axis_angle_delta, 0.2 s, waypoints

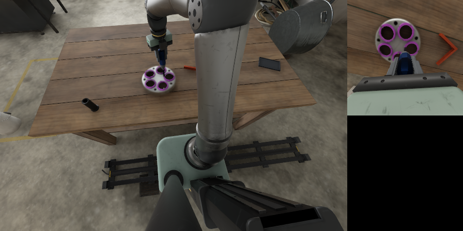R 535 135 182, 0 -1 -100, 34 -94 1, 33. Base. Camera -9 142 631, 40 -5 -91, -13 -99 0

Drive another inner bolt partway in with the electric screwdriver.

position: 0.0 0.0 -0.3; rotation: 0.97 0.24 -0.06 0.2; gripper: 2.3
base: 0.0 0.0 0.0
